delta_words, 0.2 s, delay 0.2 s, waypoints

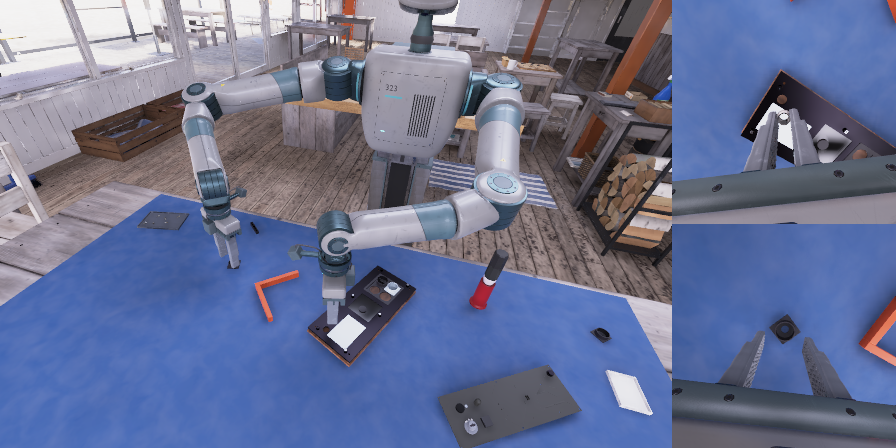R -299 685 709, 0 100 0, 73 0 -68, 55. L 19 647 481, 1 100 1, -1 -1 100, 17. Base. Camera 726, 3 61 79, 100 -4 0

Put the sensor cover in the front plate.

R right 0 L left 14 down 22 near 1 tipnear 1 ccw 1 tipleft 1 close 17 B500500500
